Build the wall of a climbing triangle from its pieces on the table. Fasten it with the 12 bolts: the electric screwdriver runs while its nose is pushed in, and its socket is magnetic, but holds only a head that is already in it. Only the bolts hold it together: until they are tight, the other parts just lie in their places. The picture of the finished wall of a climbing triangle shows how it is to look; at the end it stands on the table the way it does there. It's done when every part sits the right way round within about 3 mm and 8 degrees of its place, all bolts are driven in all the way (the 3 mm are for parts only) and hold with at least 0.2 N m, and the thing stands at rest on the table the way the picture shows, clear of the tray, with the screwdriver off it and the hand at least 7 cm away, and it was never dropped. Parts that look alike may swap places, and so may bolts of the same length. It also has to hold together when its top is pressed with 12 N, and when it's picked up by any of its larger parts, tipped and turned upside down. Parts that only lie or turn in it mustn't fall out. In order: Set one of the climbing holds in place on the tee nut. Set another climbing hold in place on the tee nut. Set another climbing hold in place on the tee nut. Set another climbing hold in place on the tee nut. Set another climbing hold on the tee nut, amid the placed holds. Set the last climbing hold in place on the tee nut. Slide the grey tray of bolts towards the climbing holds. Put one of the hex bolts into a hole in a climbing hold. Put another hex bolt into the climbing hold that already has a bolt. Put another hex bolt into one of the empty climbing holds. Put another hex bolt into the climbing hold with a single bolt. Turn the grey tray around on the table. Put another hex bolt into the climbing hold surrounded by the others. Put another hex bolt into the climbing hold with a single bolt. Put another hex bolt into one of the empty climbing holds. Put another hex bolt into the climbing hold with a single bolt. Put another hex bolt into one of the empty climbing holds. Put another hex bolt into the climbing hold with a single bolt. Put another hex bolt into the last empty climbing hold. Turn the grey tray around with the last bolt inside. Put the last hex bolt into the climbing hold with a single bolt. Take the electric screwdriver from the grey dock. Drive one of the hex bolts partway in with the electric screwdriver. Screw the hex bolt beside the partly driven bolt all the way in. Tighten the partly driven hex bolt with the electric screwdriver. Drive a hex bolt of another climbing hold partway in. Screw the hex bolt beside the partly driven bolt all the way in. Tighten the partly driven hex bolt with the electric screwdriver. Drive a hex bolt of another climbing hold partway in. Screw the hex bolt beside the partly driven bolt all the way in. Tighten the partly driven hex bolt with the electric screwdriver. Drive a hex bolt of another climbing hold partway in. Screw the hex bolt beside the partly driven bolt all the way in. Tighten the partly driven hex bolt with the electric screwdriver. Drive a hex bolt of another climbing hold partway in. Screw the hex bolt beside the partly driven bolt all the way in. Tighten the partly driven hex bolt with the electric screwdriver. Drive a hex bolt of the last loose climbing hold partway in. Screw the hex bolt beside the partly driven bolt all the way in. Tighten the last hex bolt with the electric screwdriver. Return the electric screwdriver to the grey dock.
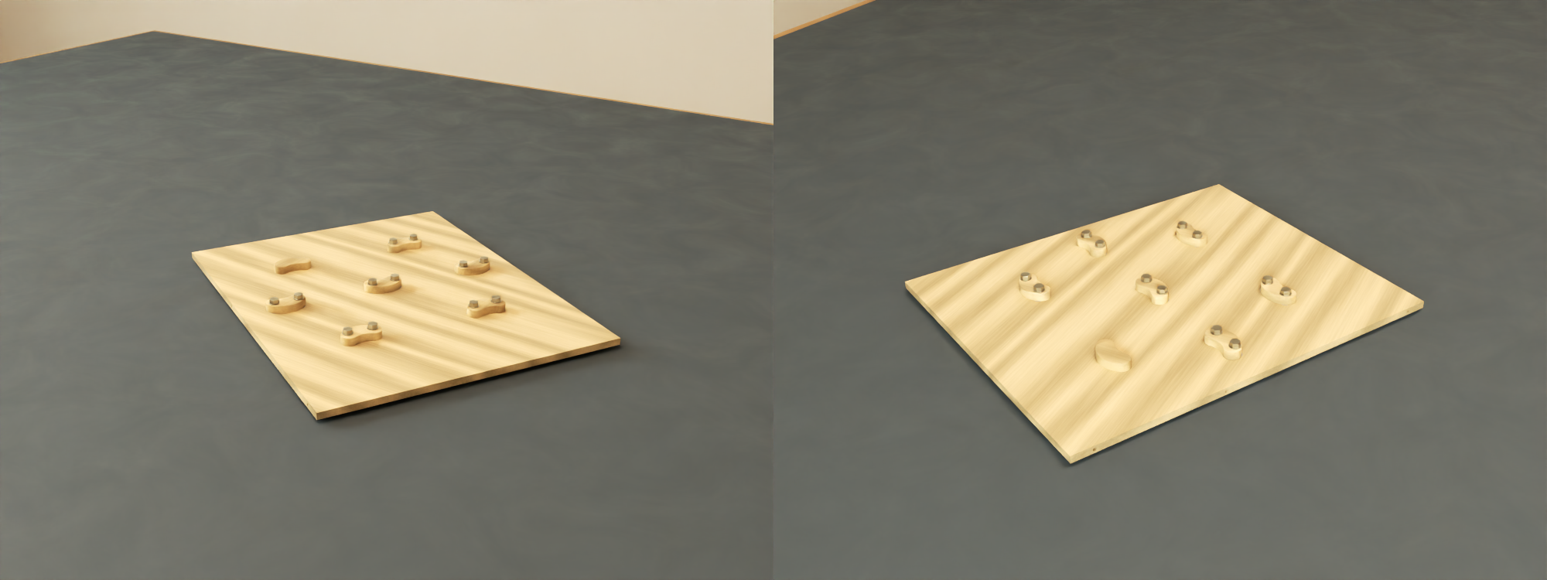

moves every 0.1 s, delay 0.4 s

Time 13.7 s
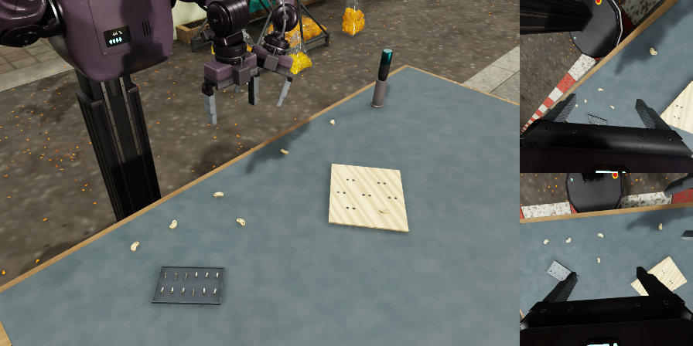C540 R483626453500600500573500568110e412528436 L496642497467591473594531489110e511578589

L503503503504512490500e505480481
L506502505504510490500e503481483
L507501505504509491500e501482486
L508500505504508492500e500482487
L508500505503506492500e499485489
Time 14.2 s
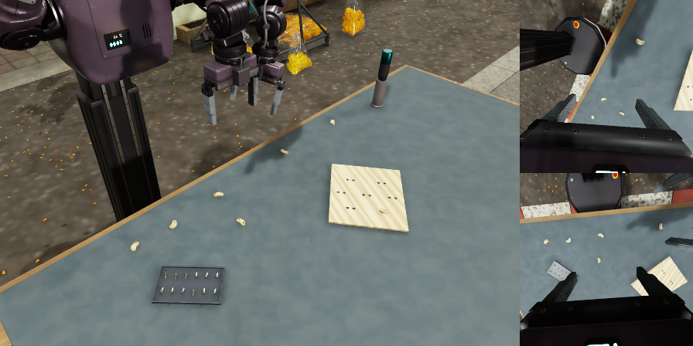C540 R483625453500600500573500568110e412528436 L493645494479597487590514459110e518569575

L507499505503505493500
L506499505503504495500e499489493
L505499503502503496500
L503498502
L500499501500501499500e500496498
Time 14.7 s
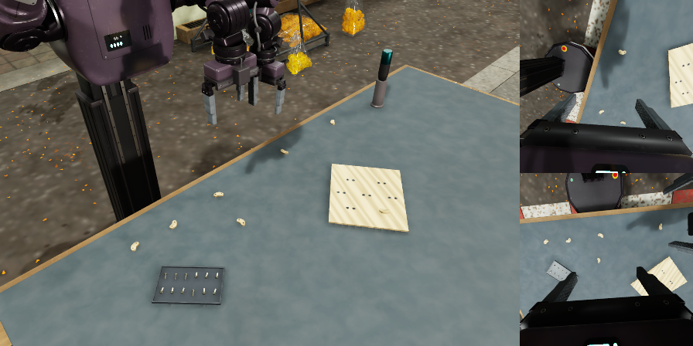C540 R483625453500600500573500568110e411529436 L498646497494600497584503446110e518559568

hold
hold
hold
hold
hold
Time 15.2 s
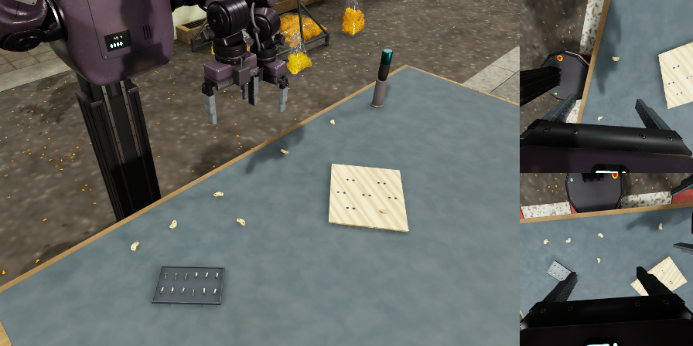C540 R483625453500600500573500568110e411529436 L501646498500600500581500441110e518556567

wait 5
B501503503
B503510514
B506521528
B509532542
B511541554
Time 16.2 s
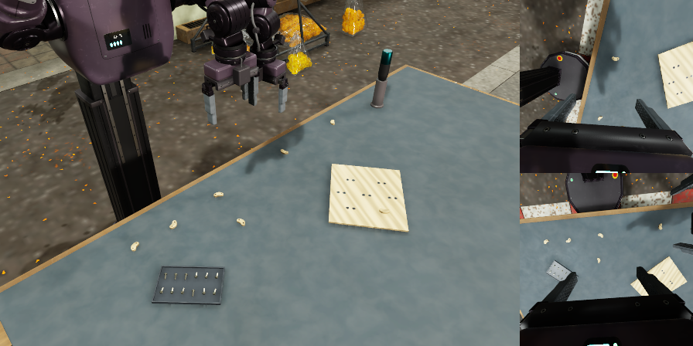C540 R483625453500600500573500568110e412529436 L501646498500600500581500441110e518556567

B512547563
L500499503500500500500 B512552569
L497498501 B512554571
B512552569
B512549565
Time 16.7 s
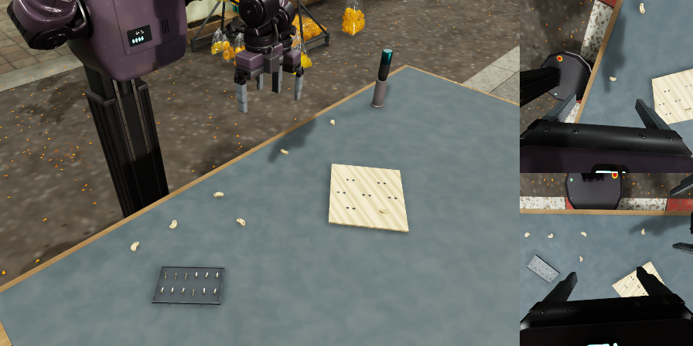C540 R502625470500600500564500577110e434529445 L514646517500600500588500452110e524556588

B511543558
B509536549
B507526536
B504516521
hold
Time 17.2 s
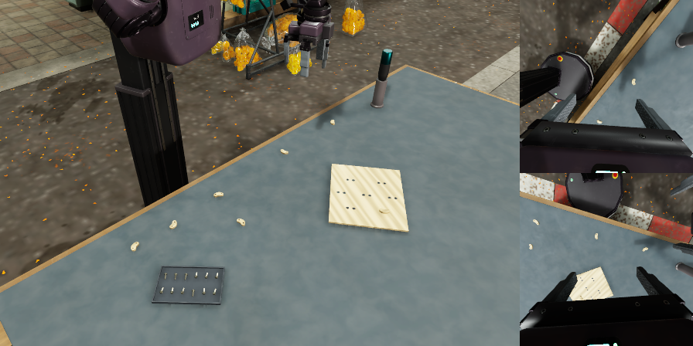C540 R539625522500600500540500592110e483529479 L538646570500600500598500479110e526555642

hold
hold
hold
hold
hold
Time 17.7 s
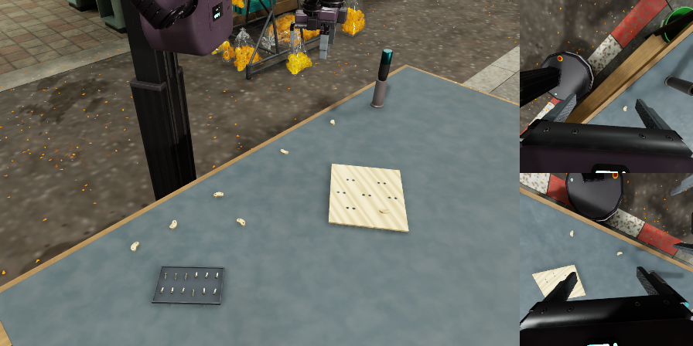C540 R548625540500600499531501595110e493528489 L541646588500600500599500488110e524555655

hold
hold
hold
hold
hold
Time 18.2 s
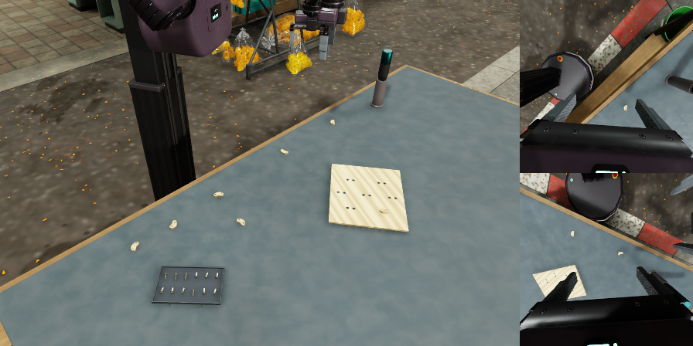C540 R547625540500600500531500595110e493529490 L541646588500600500599500488110e523556655

hold
hold
hold
hold
R498500499 L499500499
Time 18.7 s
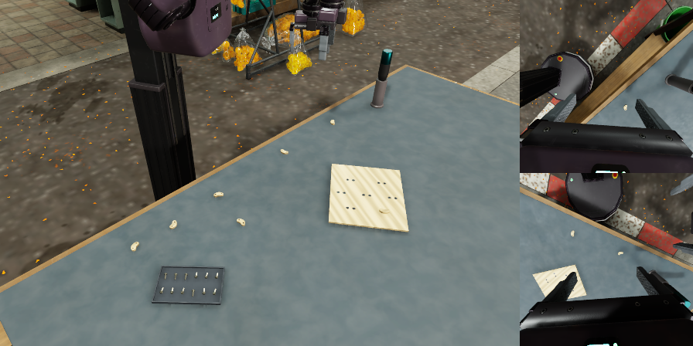C540 R547625539500600500531500595110e493529490 L541646587500600500599500488110e524555655

R499504499 L499504500
R499512500e501514502 L499512500e501513499
R499520500e500523502 L499519499e500522500
R498525499e499529502 L499524499e499528500
R499526499e499531501 L499527499e499529499
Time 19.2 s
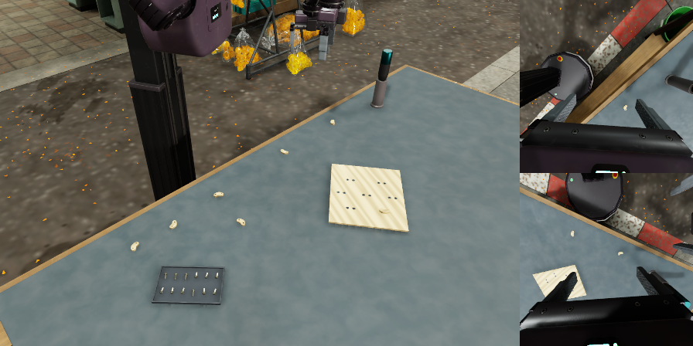C540 R547626539500600500531500595110e493529490 L541647587500600500599500488110e524556655

R498528499e499533502 L498528499e499530499
R498527499e497533502 L499526499e498528499
R498523499e496530503 L499523500e497525499
R499516500e494525503 L499516499e496519498
R499508500e494517503 L498508499e496510498
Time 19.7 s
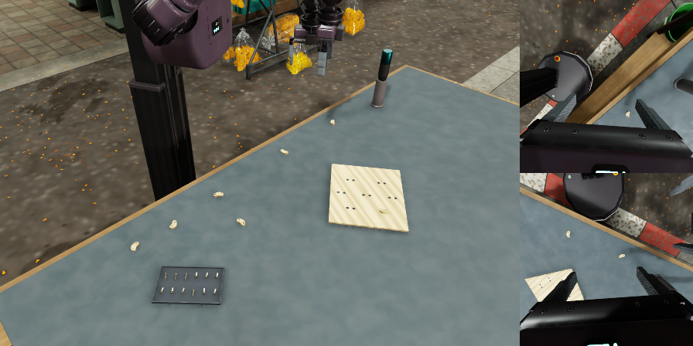C540 R547640539500600500531500595110e494542490 L541661587500600500599500488110e525570655

hold
hold
hold
L499501500
hold
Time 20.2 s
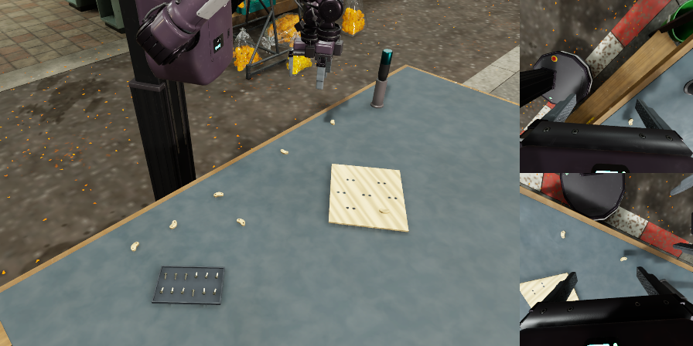C540 R547648539500600500531500595110e494551490 L541669587500600500599500488110e524578655

hold
hold
hold
hold
hold
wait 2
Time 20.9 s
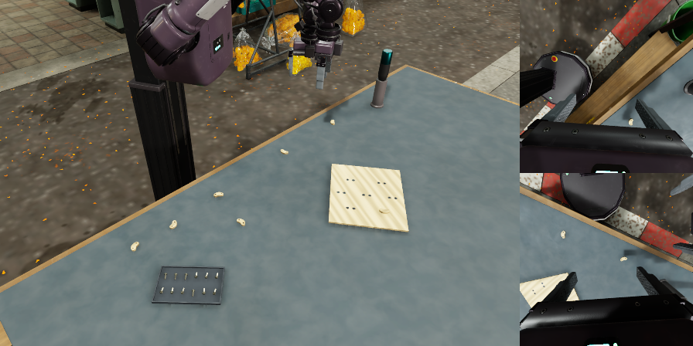C540 R547648539500600500531500595110e493551490 L541669587500600500599500488110e524578655

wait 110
R498499499500500500460 L499499499500500500460
R498500497500502500460 L500500497500500500460
R498501493500505500460 L503502493500500500460
R497503487500511500500 L507506485
R496504480500517500460 L512509477500499500460
R495505475500522500463 L516513470500499499460
R493506472500525500500 L518516466500499499460
R493507471500526499500 L519517463500499500467
R494508470500527499500 L520516461e520503455
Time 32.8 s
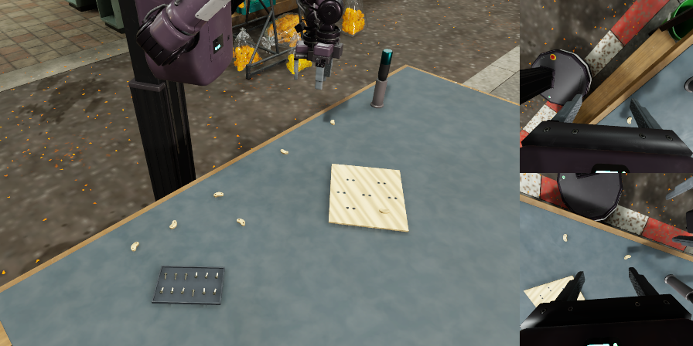C540 R547649534500600500546500589070e493552485 L545671581499600500599501488074e529577648

R494509470500527500500 L519517462499499499500
R494508469500527500500 L518519465
R494508469500527500500 L514520473
R493508469500527500500 L510521484500499500500
R493508470500526500500 L505519493
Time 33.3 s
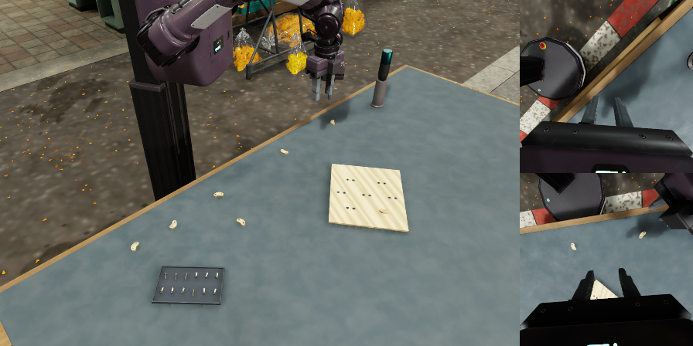C540 R544654520500600500580500559044e491556473 L555680563500600500599500490027e539577630

R494507471500526500500 L501514499
R494507471499527500500 L500508501
R494508472499527500500
R493509472500527500500 L499500500
R493509471500527500500e490508484
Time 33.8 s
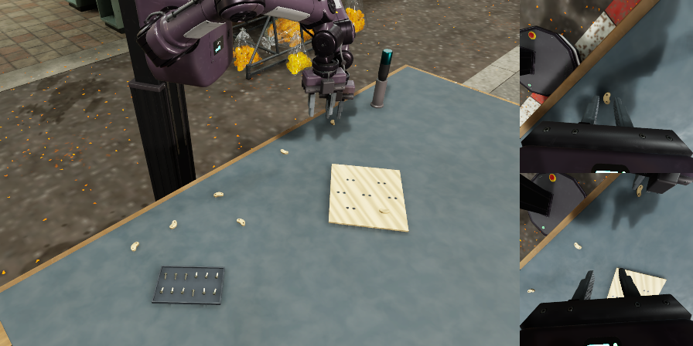C540 R541658503500600500599500512044e487561459 L561691553499600500600501491027e545584615

R494508470500526500500
R495507472500526500500
R495507472500527500500
R495507472500527500500
R495508471499527500500
